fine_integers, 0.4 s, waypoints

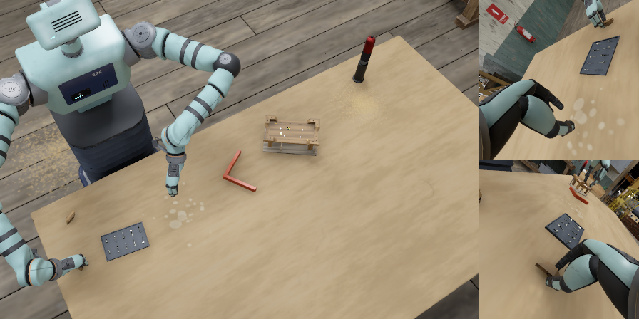R 552 -303 13, -16 2 -99, 12 99 0, 5, tips 12 27 105, 13 52 106, 5 36 63. L 524 83 122, 2 1 -100, -80 60 -1, 15, tips 13 -20 104, 12 -59 106, 6 -36 62. Base. Camera 1246 -109 1492, -44 27 -86, 53 85 0
55217,-30261,1294,-1852,-29714,-125,472,1248,2660,10509,1282,5158,10589,546,3626,6259,52389,8325,12189,-13904,27957,-17,1496,1281,-1991,10436,1249,-5851,10563,552,-3643,6248,0,0,0

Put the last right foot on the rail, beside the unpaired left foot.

55221,-30258,1238,-1853,-29710,-129,0,1342,3664,10126,1490,4109,10277,546,3626,5959,52408,8325,12181,-13903,27957,-9,1516,1298,-1986,10439,1238,-5823,10562,470,-3668,6231,-4,-20,-1
